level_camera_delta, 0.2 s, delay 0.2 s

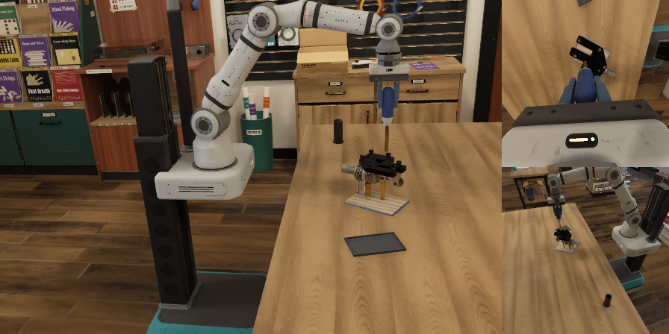R 384 419 1468, 0 100 -2, -99 1 17, 34. Base. Camera 758, -3 38 93, 100 7 0

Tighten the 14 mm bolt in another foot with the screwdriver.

R449503541500519500467
